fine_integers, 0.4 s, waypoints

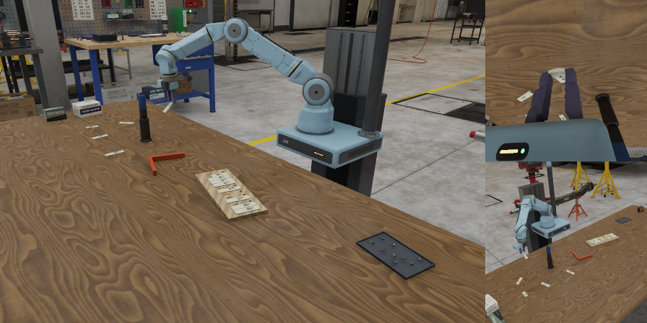R 447 -515 119, -7 -1 -100, -13 99 0, 19. Base. Camera 1269 994 551, -58 -71 -40, -78 63 0
44689,-51468,11923,1991,-30607,46,1915,0,0,0

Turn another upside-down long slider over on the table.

46361,-43856,13474,3548,-25630,1025,1677,0,25,0
